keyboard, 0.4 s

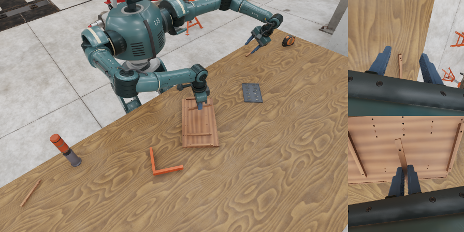R 73 764 698, 5 100 3, -16 -2 99, 8. L 416 750 1152, -40 88 26, -47 -44 76, 56. Base. Camera 851, -5 76 64, 100 7 0

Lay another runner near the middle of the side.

R> d6 f26 k1 e8 j2 x8 L> d40 f27 w41 i8 q7 l5
